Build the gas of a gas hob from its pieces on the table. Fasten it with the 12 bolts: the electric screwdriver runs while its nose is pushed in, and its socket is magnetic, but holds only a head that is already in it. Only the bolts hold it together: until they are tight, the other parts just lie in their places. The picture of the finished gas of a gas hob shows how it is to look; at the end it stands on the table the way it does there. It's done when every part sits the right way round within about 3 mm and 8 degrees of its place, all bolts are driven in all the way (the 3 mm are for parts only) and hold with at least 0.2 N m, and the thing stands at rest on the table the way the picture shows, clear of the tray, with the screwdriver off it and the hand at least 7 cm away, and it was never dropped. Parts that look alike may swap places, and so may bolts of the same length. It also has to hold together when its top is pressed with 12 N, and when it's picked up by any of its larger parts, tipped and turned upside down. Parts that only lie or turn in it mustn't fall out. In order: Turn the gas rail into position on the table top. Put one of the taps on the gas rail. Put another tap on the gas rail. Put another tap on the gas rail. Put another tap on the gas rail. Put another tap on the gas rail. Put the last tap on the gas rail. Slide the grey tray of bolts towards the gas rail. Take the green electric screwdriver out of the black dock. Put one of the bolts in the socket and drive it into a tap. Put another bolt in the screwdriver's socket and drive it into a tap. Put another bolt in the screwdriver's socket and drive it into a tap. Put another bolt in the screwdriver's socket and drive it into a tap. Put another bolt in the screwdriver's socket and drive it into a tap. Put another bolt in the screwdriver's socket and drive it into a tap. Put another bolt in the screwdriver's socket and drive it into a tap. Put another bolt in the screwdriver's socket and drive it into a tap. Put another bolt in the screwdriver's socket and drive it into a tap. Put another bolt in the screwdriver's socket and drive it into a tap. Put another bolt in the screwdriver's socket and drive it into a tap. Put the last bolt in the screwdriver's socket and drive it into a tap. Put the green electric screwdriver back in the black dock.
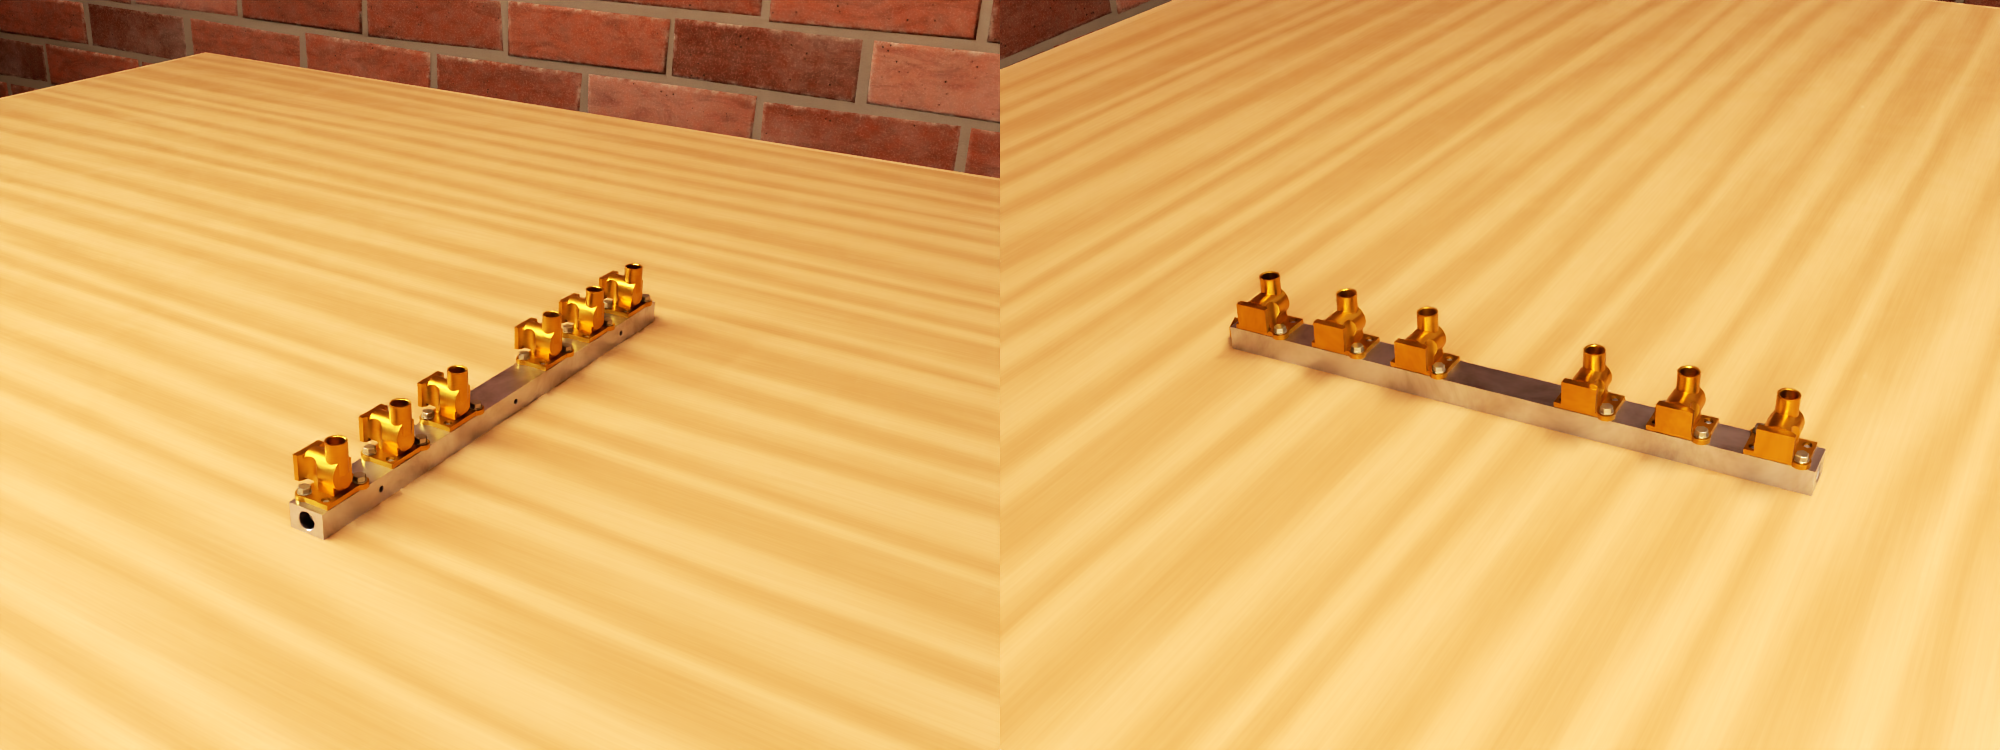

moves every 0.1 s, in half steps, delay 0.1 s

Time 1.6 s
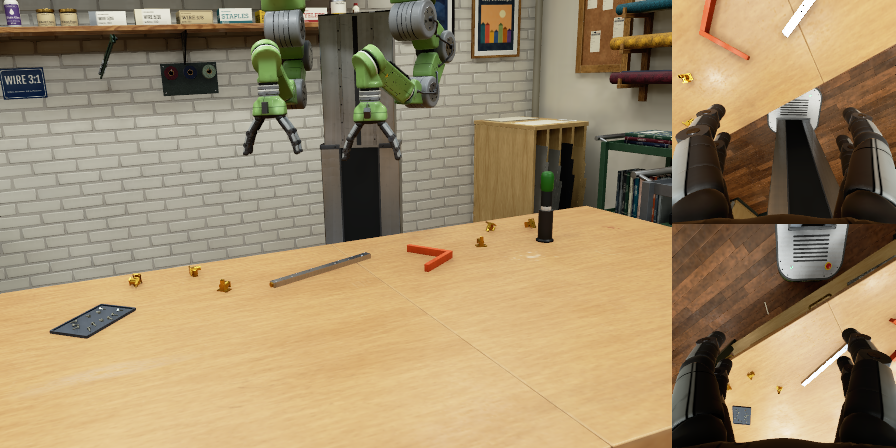C515 R454549666500600500599500483126t518426647i518574647m482574647r482426647e463513737 L523556663500600500402500518126t518574647i518426647m482426647r482574647e566516722

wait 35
E495499
E473495
E441489
E408482
E388478
E386478
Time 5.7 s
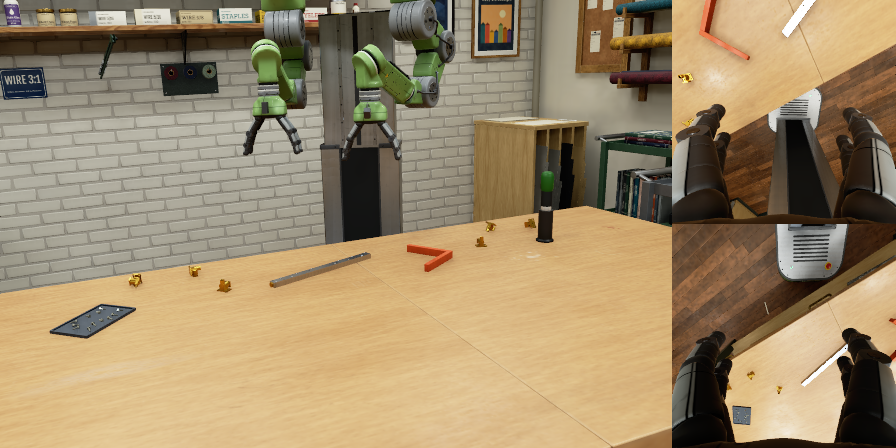C515 R454549666500600500599500483126t518426647i518574647m482574647r482426647e463513737 L523556663500600500402500518126t518574647i518426647m482426647r482574647e566516722

E405482
E439488
hold
hold
hold
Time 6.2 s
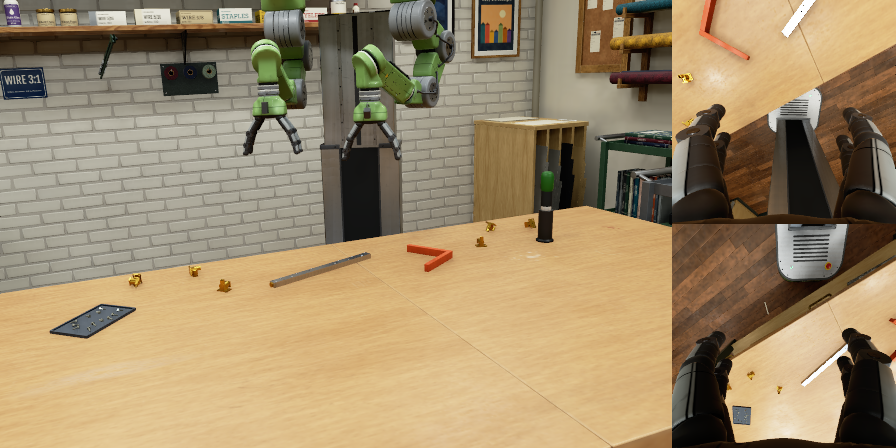C515 R454549666500600500599500483126t518426647i518574647m482574647r482426647e463513737 L523556663500600500402500518126t518574647i518426647m482426647r482574647e566516722

hold
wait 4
B500499501
B501493506
B502484514
R496500501 B504475523
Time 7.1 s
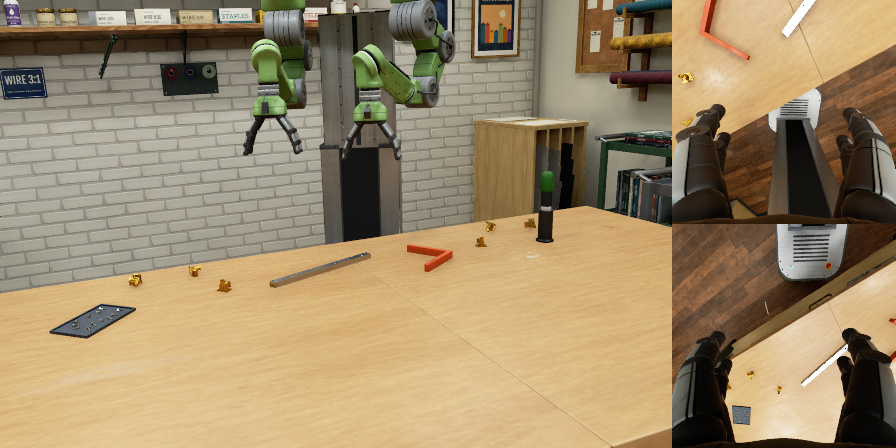C515 R454549665499600500599501484126t518426647i518574647m482574647r482426647e460513736 L523556663500600500401500517126t518574647i518426647m482426647r482574647e563516723

B506466531
L490498501 B508458538
B509451544
B510445549
B511441554
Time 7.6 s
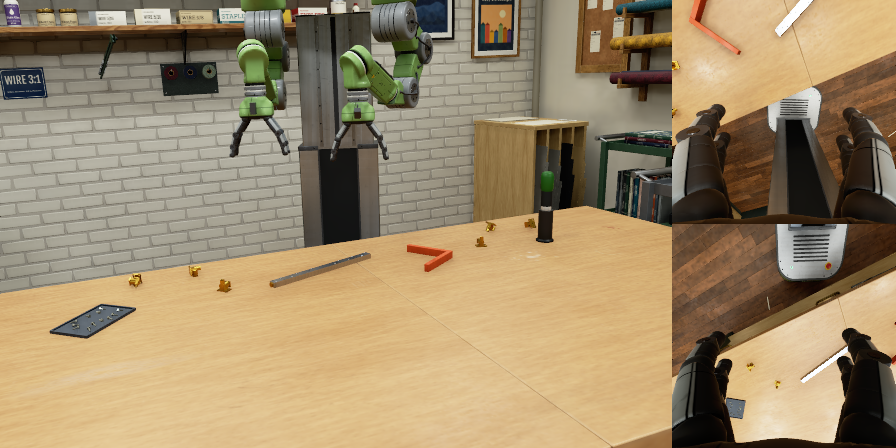C515 R444549659500600500600500495126t518426647i518574647m482574647r482426647e444513730 L513556664500600500400500505126t518574647i518426647m482426647r482574647e548516728

B511439556
B512437558
B512437557
B512438557
B511441554
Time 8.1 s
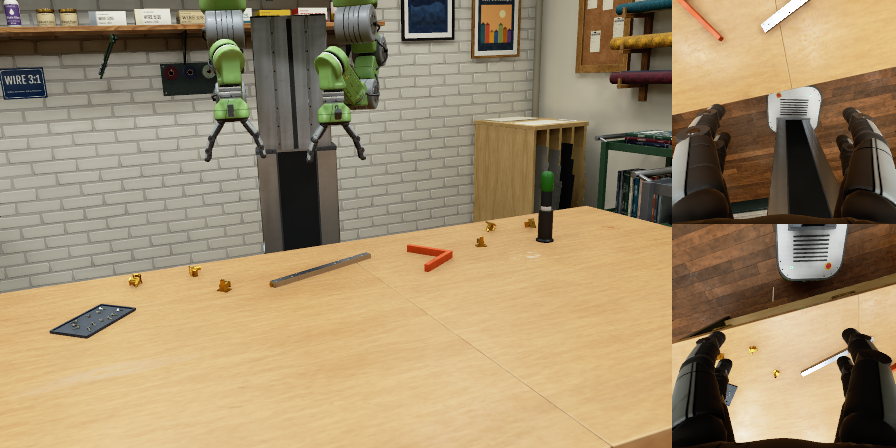C515 R429549644500600500599500515126t518426647i518574647m482574647r482426647e415513714 L496556664500600500401500485126t518574647i518426647m482426647r482574647e518516734

B510445550
B509451545
B508457539
B506465531
B504474523
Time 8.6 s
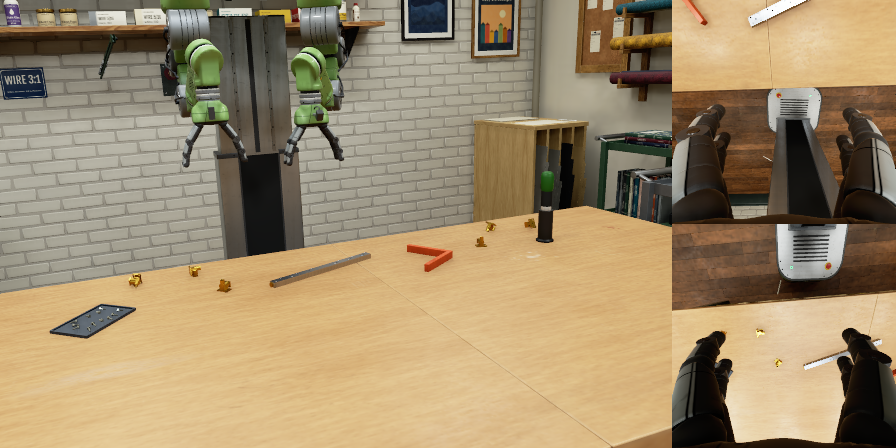C515 R418549628500600500594500534126t518426647i518574647m482574647r482426647e391513693 L481556660500600500406500467126t518574647i518426647m482426647r482574647e487516732

B502484515
B501493507
hold
hold
hold
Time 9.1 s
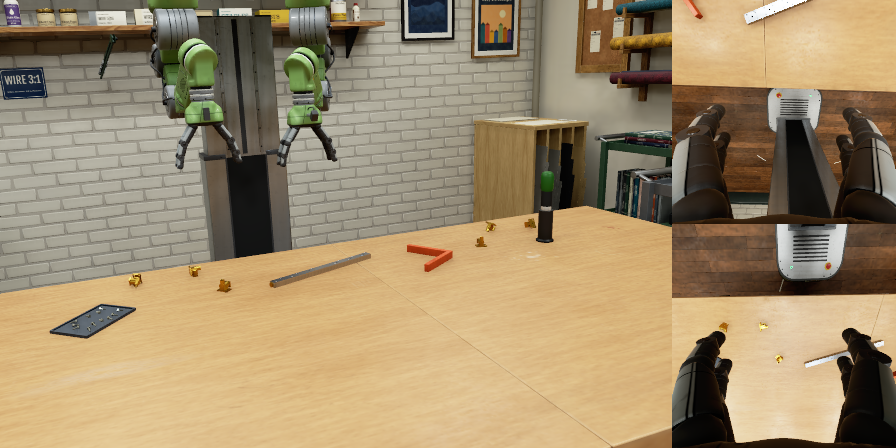C515 R417549624500600500593500537126t518426647i518574647m482574647r482426647e388513690 L478556659500600500407500463126t518574647i518426647m482426647r482574647e483516732

hold
hold
hold
hold
hold
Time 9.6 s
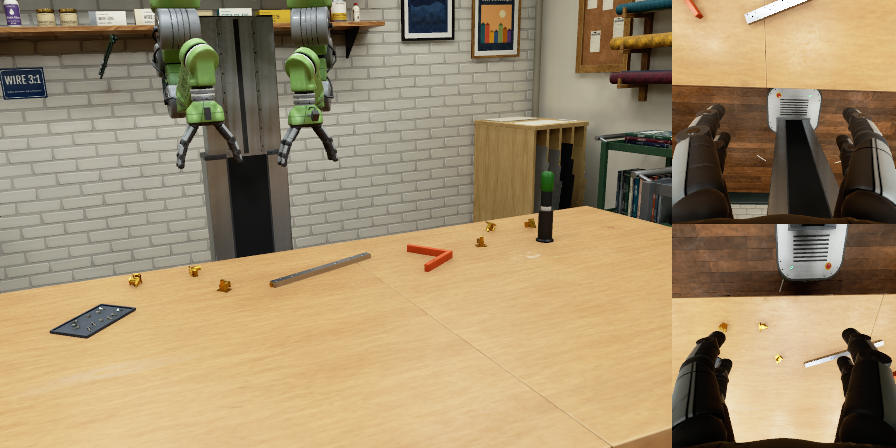C515 R417549625500600500593500537126t518426647i518574647m482574647r482426647e388513690 L478556659500600500407500463126t518574647i518426647m482426647r482574647e483516732

hold
hold
R499502502 L500502500
R500514500 L500514500
R500532500 L499532502e500532500
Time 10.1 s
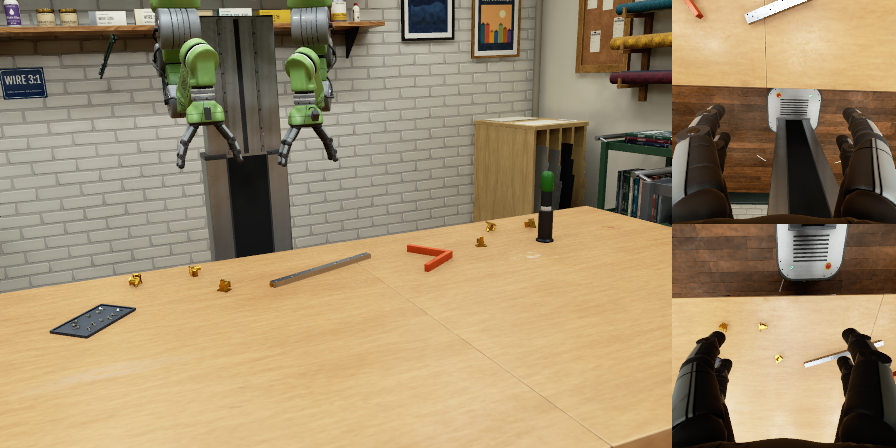C515 R417549625500600500593500537126t518426647i518574647m482574647r482426647e388514690 L478557659500600500407500463126t518574647i518426647m482426647r482574647e483517732

R500546500 L499548502e500550500
R499556502 L499556502e500560500
R499556502e500560500 L500556500e500558500
R499554502 L499554502e500556500
R500546500 L500544500
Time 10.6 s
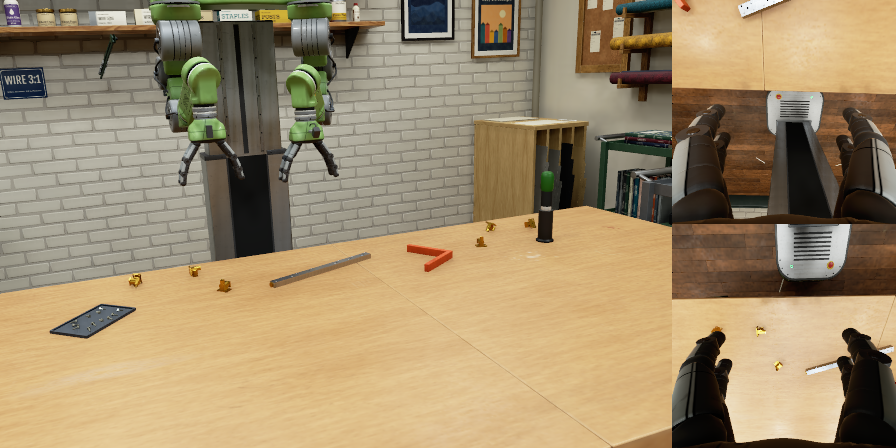C515 R417561625500600500593500537126t518426647i518574647m482574647r482426647e388525690 L478569659500600500407500463126t518574647i518426647m482426647r482574647e483528732

R500530500 L499530502e500532500
R499514502 L500514500
hold
hold
L499500502
